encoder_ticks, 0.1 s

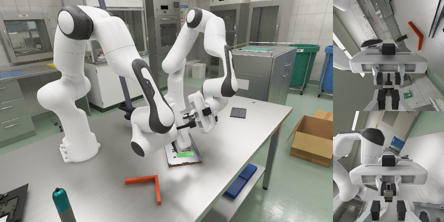R joints 27 22 -9 139 109 87 -97, 467 -30 177, 1 100 0, 43 0 -90, 25. L joints -20 30 40 137 100 68 -101, 466 14 176, 0 -100 0, 44 0 -90, 9. Camera 964 -655 585, -64 65 -41, 73 69 -5
2354,2301,1948,3634,3286,3037,946,25,1820,2384,2505,3609,3191,2817,898,9

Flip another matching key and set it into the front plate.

2354,2300,1948,3634,3286,3037,947,25,1818,2384,2507,3611,3191,2817,958,0
